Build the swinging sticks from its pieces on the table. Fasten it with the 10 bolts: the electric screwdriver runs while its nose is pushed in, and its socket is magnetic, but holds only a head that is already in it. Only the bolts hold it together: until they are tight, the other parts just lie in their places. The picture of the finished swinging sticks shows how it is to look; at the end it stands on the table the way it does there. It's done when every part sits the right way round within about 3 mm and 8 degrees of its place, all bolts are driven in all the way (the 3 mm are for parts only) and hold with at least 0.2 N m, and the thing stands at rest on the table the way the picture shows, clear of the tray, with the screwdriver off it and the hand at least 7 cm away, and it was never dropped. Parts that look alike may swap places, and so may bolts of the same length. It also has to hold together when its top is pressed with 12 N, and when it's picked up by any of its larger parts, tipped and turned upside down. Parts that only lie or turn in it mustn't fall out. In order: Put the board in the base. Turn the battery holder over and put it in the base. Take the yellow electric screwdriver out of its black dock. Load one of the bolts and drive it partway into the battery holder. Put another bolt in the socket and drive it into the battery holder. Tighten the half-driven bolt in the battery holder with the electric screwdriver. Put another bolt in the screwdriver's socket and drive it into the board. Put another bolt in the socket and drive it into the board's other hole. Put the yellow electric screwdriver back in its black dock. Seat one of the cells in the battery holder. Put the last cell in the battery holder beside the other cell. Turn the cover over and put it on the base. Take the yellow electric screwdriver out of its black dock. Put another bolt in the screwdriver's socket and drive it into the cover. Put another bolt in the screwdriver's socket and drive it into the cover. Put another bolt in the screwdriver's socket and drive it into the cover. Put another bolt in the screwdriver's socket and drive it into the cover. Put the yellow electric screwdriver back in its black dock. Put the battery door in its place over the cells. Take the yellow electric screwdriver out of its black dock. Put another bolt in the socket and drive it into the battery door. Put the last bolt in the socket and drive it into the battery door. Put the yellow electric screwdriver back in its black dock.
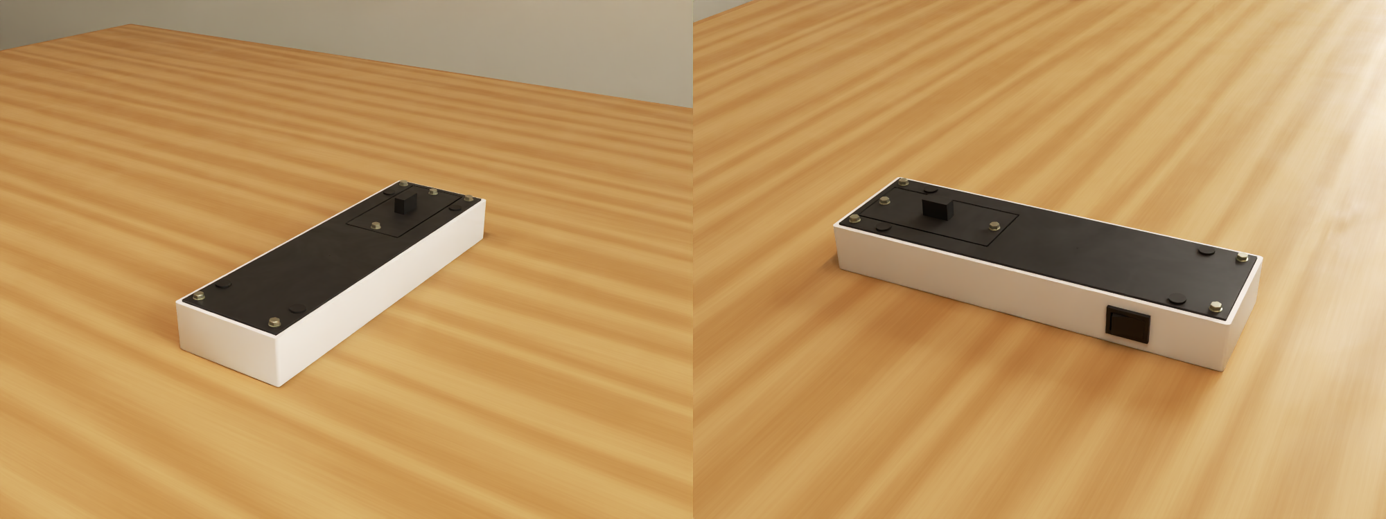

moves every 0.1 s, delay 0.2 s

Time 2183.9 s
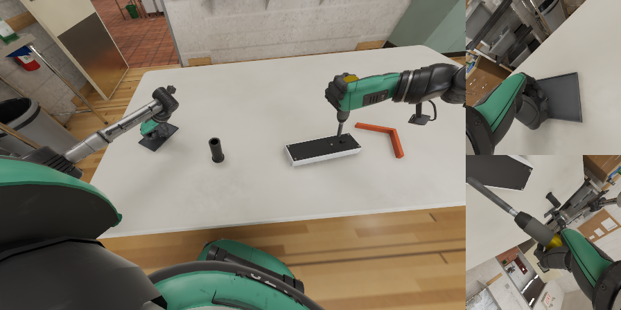C555 R558563346469513594417544467000t535561604i520535571m505535571r491530565l479530563e610560230 L412621358497600501600503496001t518465606i519441608m507457574r490460566l479461560e394566285 E520546

Rr498513488
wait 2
Rm500510484
L500501500
Rl499509485 L500502499
L500502499
L500502500
L499502500
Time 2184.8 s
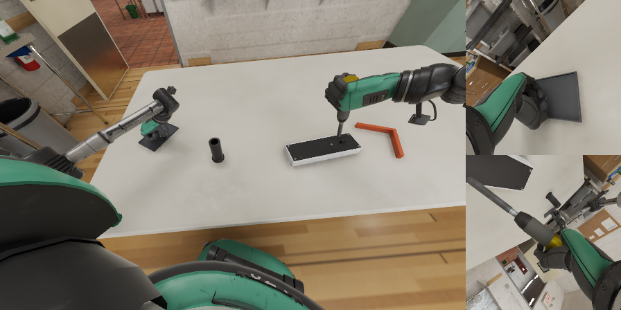C555 R558563346469513594417544467000t535561604i520535571m506535571r491531566l479530563e610560230 L412622358497600501600503496001t518465606i519441608m507457574r490460566l479461560e394566285 E520546

L500500500
hold
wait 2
Rl500510485 Lt500501500
hold
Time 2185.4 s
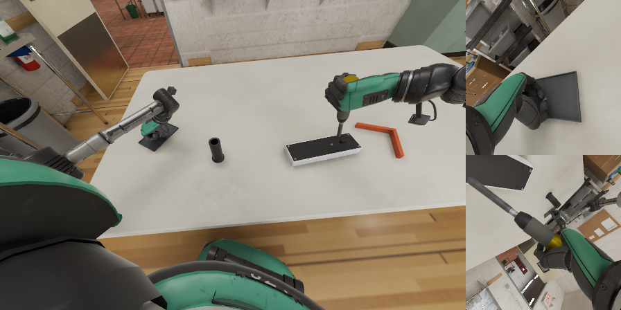C555 R558563346469513594417544467000t535561604i520535571m506535571r491531566l479530563e610560230 L412622358497600501600503496001t517465606i519441608m507457574r490460566l479461560e394566285 E520546

hold
Lt500501501
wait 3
Rr498512487 Lt500498500i500502500
Lt500496500i500504500
Lt500496500i500505500
Lt500497500i500505500
Li500504500
Lt500497500
Ri502509486 Lt500501500i500501500
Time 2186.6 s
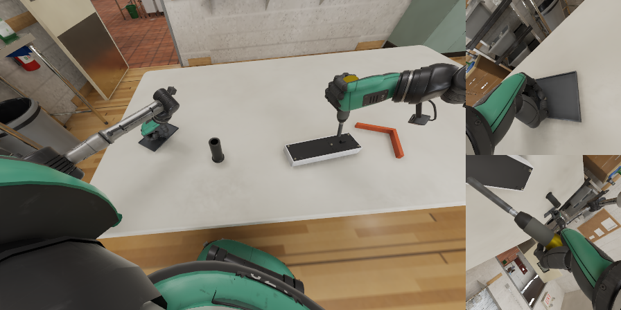C555 R558563346469513594417544467000t535561604i520535571m506535571r491530565l479530563e610560230 L412622358497600501600503496000t517461606i519446608m507457574r490460566l479461560e394566285 E520546

L500500499499500500500t500500499i500501499m500500499r500500499l500500499
Lm500500498r500500497l500500498
Lt500499499i500502499
Lm500500498l500499498
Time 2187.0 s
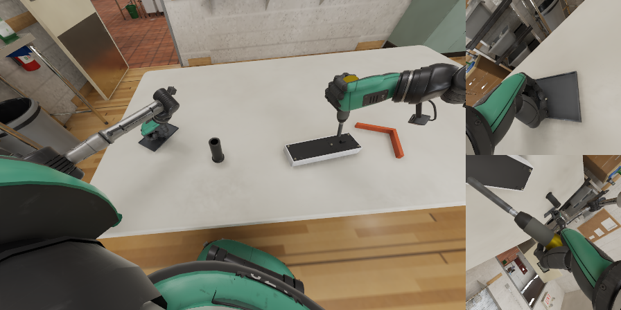C555 R558563346469513594417544467000t535561604i520535571m506535571r491530565l479530563e610560230 L412622358497600501600503496000t517461607i519447608m507457574r490460566l479461560e394566285 E520546

Rm499510484 Lr499500499
L500498500
Rr499513488 L500496500r500500499
L499492500
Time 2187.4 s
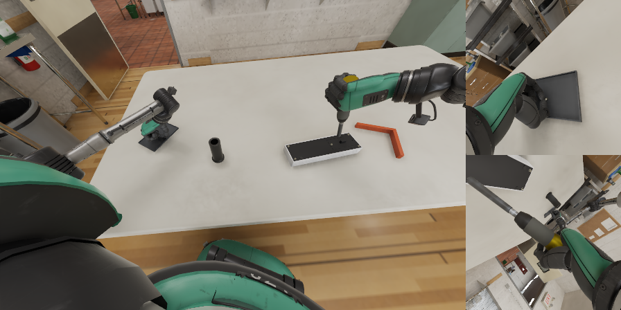C555 R558563346469513594417544467000t535561604i520535571m505535571r491530565l479530563e610560230 L412622358497600500600503496000t517462606i519448607m507457571r490460563l479460557e395567285 E520546

Ri501509485 L499488499i500501500
L500487499
L500490499
L500494500m500499499
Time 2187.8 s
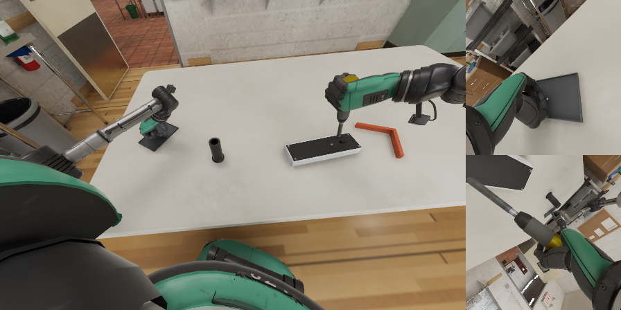C555 R558563346469513594417544467000t535561604i520536571m505535571r491531566l479530563e610560230 L412620358497600500600503496000t517462606i519448607m507457571r490460563l478460557e394566285 E520546

hold
Rm500510484
hold
hold
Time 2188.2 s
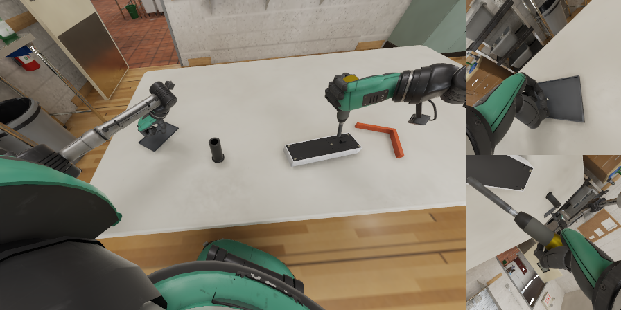C555 R558563346469513594417544467000t535561604i520535571m505535571r491531566l479530563e610560230 L412617358497600500600503496000t517461606i519448608m507456570r490460563l478460557e394565285 E520546

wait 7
Rr498512487
hold
Li500501499
Rl499509485
hold
hold
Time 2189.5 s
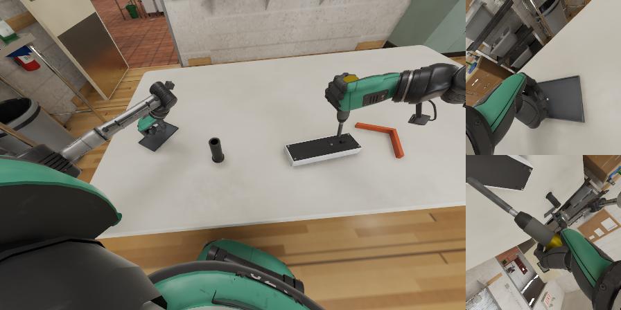C555 R558563346469513594417544467000t535561604i520535571m506535571r491530565l479530563e610560230 L412617358497600500600503496000t517461606i519448608m507456570r490460563l478460557e394565285 E520546

hold
hold
hold
hold
Rm499510484
hold
hold
hold
Ri501508485r498513488
hold
Rl500509484
hold
Rm500510484
hold
hold
hold
hold
hold
Rr499513488
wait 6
R499498499 L500499500
R497495498 L501496500
R493490497499499501500 L502492501501501499500
R486482495498498502500l500510485 L507486504502503497500
R479474493498497504500 L512482508503504494500
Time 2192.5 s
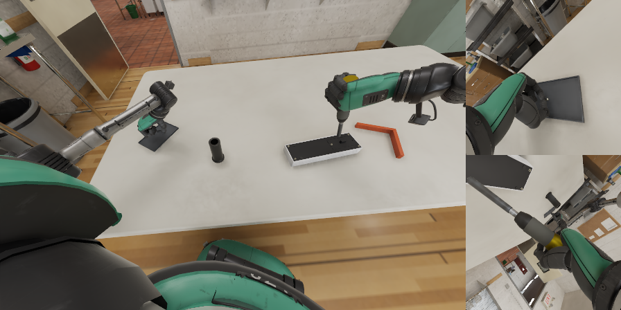C555 R558563346469513594417544467000t535561604i520535571m506535571r491531566l478529563e610560230 L412617358497600500600503496000t517461606i519448608m507456570r490460563l478460557e394565285 E520546

R473467491498497505500i501508484 L520479513505506491500
R470463490498496505500r498512487 L526479515507509488500
R468462489498496505500 L529479516508510487500
R468462488498496505500 L530480516508510486500
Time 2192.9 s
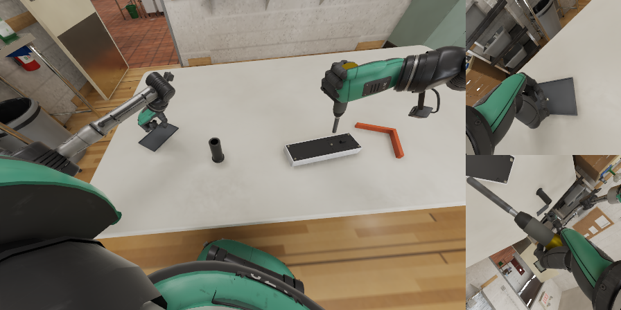C555 R550554343465513593416539463000t535561604i520535571m506535571r491531566l479530563e610558232 L417610362505600504599496490000t517461606i519448608m507456570r490460563l478460557e393564286 E520546

R469461488497496506500 L530480515509510486500
R469460489497495506500 L529481513509511486500
R468461489498495506500 L528482510508511486500e496497498
R468461489498496505500 L527483509508510486500
